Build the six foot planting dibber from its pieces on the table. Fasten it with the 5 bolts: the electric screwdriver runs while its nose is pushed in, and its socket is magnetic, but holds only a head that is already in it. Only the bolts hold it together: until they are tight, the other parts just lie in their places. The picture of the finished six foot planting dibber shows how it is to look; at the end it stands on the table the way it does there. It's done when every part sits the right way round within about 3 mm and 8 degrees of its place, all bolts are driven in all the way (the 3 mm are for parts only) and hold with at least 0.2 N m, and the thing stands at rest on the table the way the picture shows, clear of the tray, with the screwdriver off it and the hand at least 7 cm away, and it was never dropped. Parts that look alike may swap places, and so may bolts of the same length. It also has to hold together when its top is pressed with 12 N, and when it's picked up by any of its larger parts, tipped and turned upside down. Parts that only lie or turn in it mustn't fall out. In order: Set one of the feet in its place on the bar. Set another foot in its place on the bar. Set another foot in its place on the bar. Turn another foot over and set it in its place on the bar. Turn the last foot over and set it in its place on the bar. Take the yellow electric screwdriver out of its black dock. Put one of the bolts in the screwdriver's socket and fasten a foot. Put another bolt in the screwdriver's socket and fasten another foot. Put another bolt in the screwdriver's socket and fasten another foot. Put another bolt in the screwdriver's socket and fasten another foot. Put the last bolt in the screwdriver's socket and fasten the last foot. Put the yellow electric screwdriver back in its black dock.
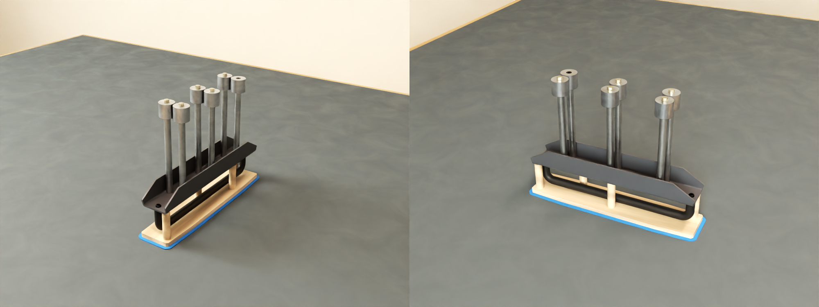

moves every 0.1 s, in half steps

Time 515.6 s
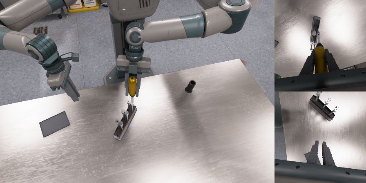C560 R436668333518597481505480402014e354622390 L498664335496591459599500490033e583590377

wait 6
L501498502
L500498500
L501498497
hold
L504498500
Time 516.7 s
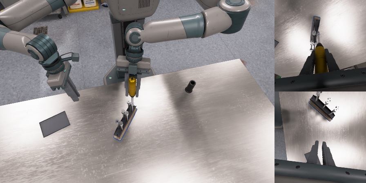C560 R436668333518597481505480402014e354622390 L498664335496591459600499490033e583590377

L506496503
L508496505
L504496507
L502498508
L500500507
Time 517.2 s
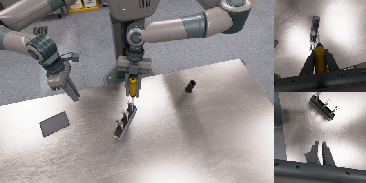C560 R436668333518597481505480402014e354622390 L498664335496591459600500490033e584590377

hold
L499500505
L498498504
L499498503
L501498502
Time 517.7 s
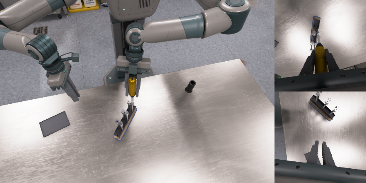C560 R436668333518597481505480402014e354622390 L498665335496591459599499490033e583591377

L502496499
L503496501
L504498502
hold
L505498504
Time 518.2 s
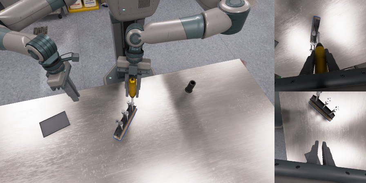C560 R436668333518597481505480402014e354622390 L498665335496591459600500490033e584591377

L505498504
L503500505
hold
L500500504
hold
